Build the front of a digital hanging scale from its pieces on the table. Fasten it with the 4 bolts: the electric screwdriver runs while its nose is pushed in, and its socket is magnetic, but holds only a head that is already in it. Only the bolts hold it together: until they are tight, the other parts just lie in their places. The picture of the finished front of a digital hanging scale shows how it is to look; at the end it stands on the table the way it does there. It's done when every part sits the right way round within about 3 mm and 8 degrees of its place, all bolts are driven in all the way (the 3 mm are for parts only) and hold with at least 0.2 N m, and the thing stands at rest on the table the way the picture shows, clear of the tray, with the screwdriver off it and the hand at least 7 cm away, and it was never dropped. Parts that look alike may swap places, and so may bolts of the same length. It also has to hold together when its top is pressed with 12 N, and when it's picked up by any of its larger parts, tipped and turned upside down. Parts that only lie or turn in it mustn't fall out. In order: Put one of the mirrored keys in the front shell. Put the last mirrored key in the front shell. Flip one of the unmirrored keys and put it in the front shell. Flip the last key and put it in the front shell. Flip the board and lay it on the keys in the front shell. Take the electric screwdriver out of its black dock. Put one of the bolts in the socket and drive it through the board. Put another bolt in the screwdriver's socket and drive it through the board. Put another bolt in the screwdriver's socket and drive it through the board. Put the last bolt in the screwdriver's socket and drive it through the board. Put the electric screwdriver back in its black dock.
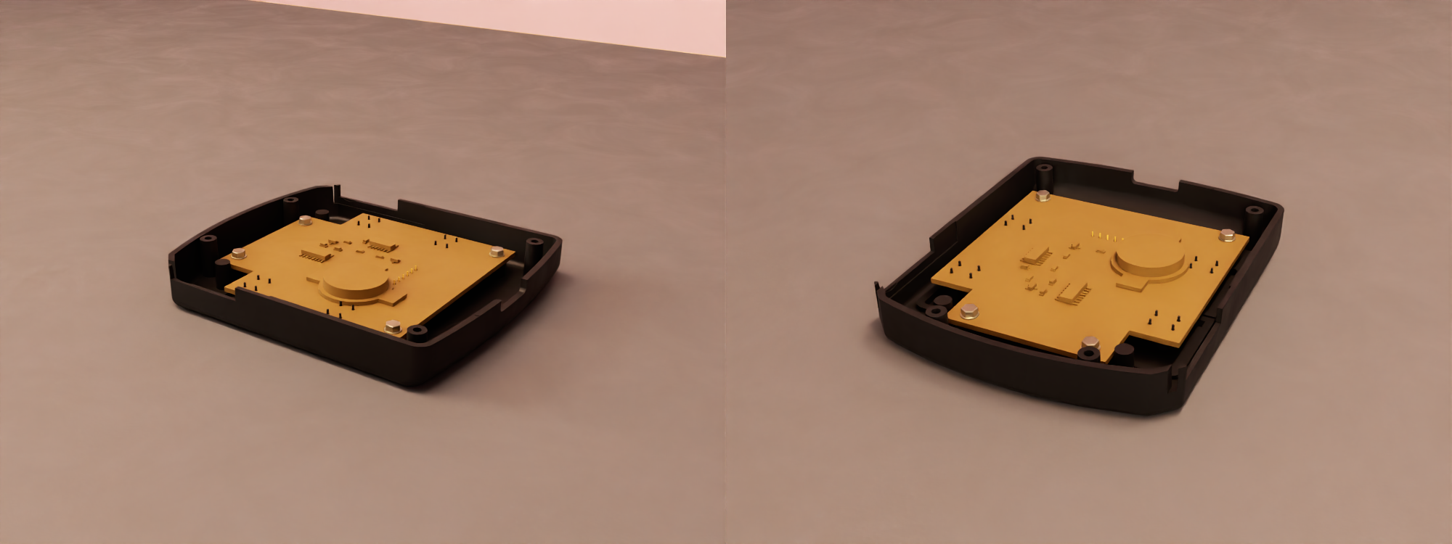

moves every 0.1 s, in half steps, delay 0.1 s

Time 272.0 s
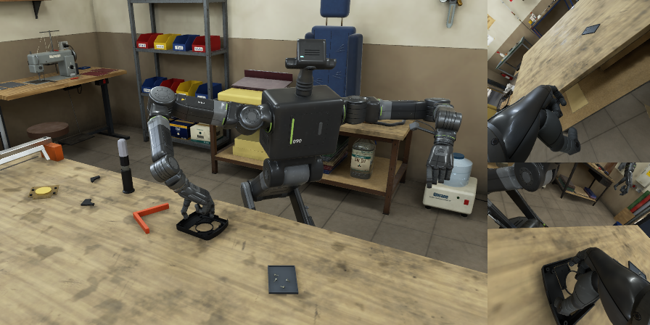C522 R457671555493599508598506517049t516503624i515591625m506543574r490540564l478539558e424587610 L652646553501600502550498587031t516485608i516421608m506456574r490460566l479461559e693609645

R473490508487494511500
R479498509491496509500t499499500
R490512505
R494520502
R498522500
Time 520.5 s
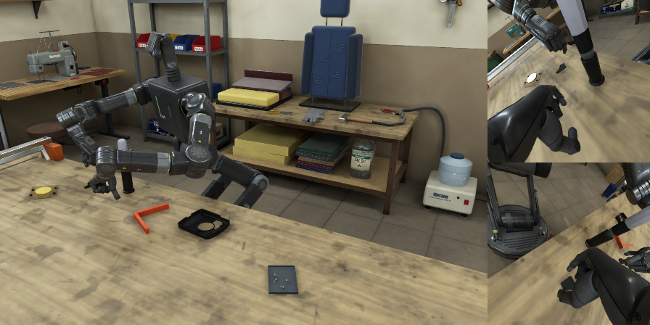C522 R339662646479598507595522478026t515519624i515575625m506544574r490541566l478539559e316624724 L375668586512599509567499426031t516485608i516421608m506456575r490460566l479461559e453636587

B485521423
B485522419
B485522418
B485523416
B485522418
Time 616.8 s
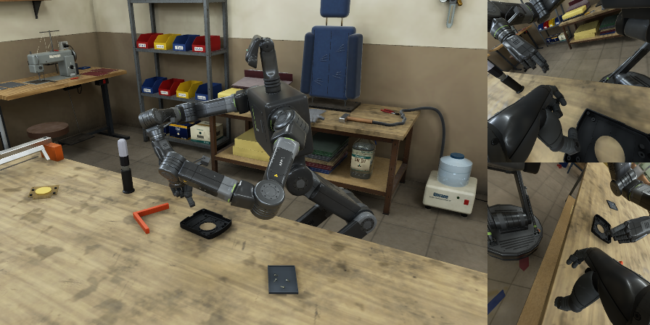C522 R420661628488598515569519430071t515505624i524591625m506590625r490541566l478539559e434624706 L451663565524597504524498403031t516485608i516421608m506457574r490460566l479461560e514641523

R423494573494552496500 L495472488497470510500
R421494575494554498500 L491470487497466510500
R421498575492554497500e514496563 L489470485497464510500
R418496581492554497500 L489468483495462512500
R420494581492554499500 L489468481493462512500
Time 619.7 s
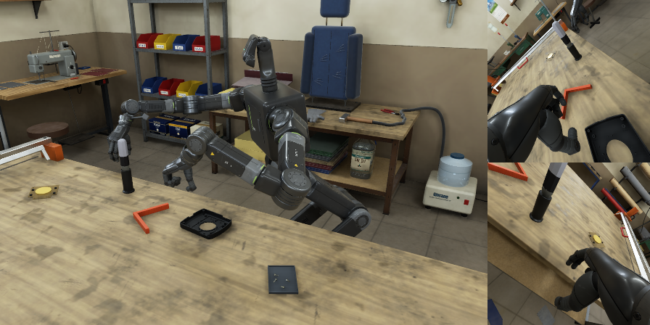C522 R359663676501600501457501410068t515505624i523588625m506589625r490541566l478539559e432624739 L444646553502600499588498453031t516485608i516421608m506457574r490460566l479461560e531631520

B538449559
B540447562
B539448560
B536452555
B532458549
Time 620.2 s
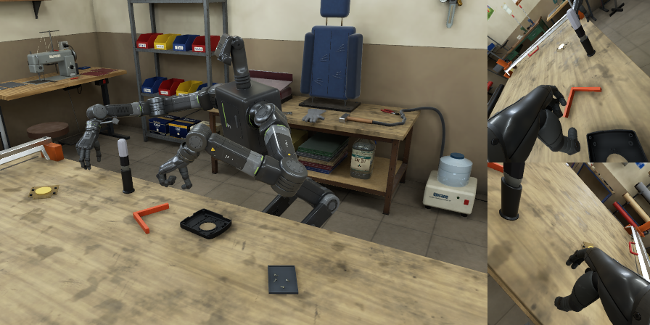C522 R334664660501600501475501403068t515505624i523588625m506589625r490541566l478539559e391624734 L439646555502600499595498470031t516485608i516421608m506457574r490460566l479461560e532631540

B526466540
B518475529
B509487515
B503493507
B502488511
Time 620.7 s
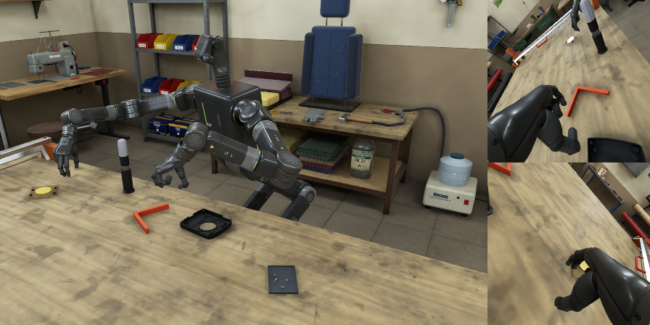C522 R316664643502600501489502401068t515505624i523588625m506589625r490541566l478539559e366624727 L436646555502600500599498484031t516485608i516421608m506457574r490460566l479461560e531630552

B505475522
B509461535
B513450544
B515442551
B517437556
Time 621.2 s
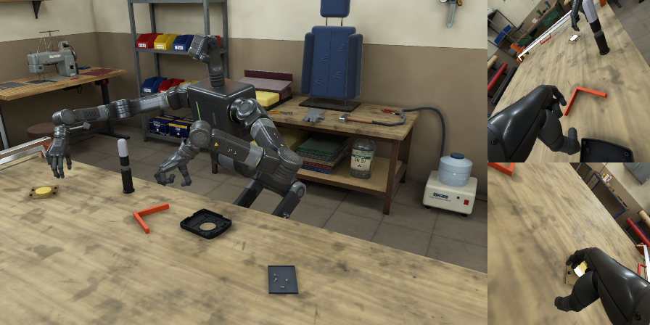C522 R312663638501600502497502400068t515505624i523588625m506589625r490541566l478539559e351624724 L438646559502600500600498492031t516485608i516421608m506457574r490460566l479461560e530631566

B517435558
B517437557
B516441553
B514448547
B511458538
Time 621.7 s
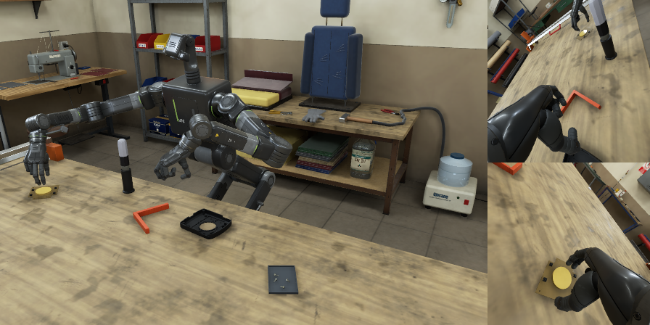C522 R295664622501600502518501402068t515505624i523588625m506589625r490541566l478539559e319624716 L435645572502600500599498513031t516485608i516421608m506457574r490460566l479461560e527631596

B507470528
B504482516
hold
hold
hold
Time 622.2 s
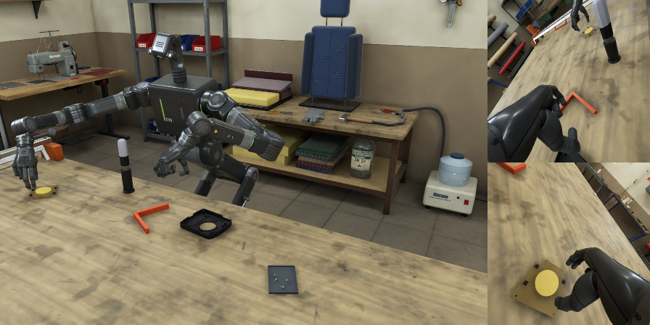C522 R290664614501600502527501404068t515505624i523588625m506589625r490541566l478539559e305624710 L434645577502600500598498522031t516485608i516421608m506457574r490460566l479461560e523630609

hold
hold
hold
hold
hold
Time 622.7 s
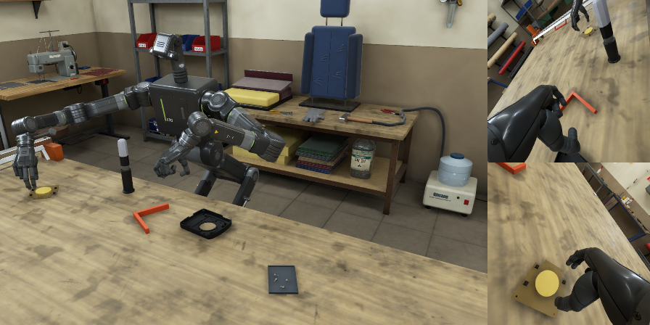C522 R290664614501600502526501404068t515505624i523588625m506589625r490541566l478539559e306624710 L434646576502600501598498522031t516485608i516421608m506457574r490460566l479461560e523630608

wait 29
R504502504
R510508507
R517520513500498500500
R523530518
R523534518498498500500
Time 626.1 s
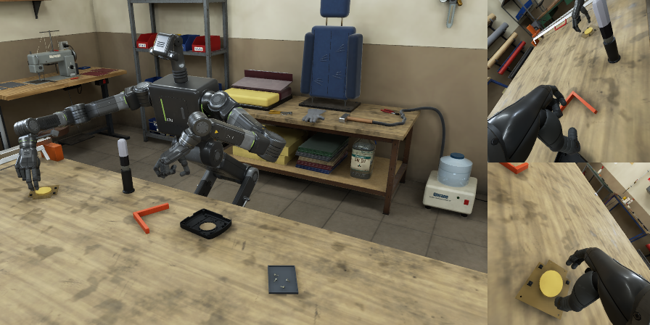C522 R293666615500600502527502404068t515505624i523588625m506589625r490541566l478539559e305625711 L434646576502600501598498522031t516485608i516421608m506457574r490460566l479461560e523630608

R519532513
R509524509500498500500
R504520504t500501500i500498500m500499500
R500512502t500505500i500494500m500493500
R502508502m500490500
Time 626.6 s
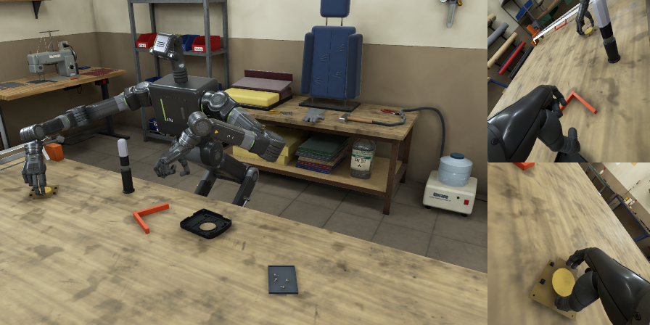C522 R296673617500600502528501404067t515506624i523587625m506588625r490541566l478539559e306629715 L434646576502600501598498522031t516485608i516421608m506457574r490460566l479461560e523630608

Rt500505500i500495500m500495500
Rt500505500i500495500m500496500
R500500502
Ri500499500r500500499
Rt500506500m500498499r500500497l501501498
hold
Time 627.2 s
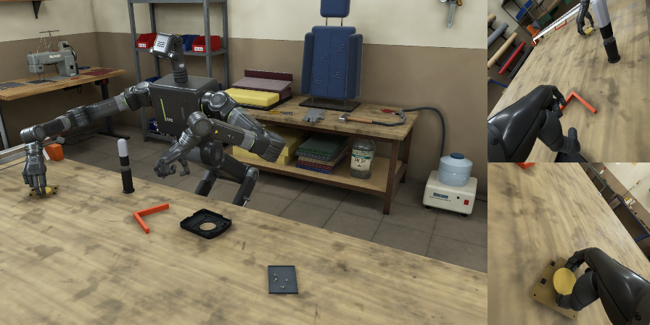C522 R296674618500600502528501404055t515510624i524580625m506580625r490541566l479539559e306629715 L435646576502600500598498522031t516485608i516421608m506457574r490460566l479461560e523630608

Rt500507500i500497500m500497500r500500497l501500497
Rr500500497l500500498
Rl500500498
Rr500500497l500500498
Rr500501498l500501498
Rr500501498
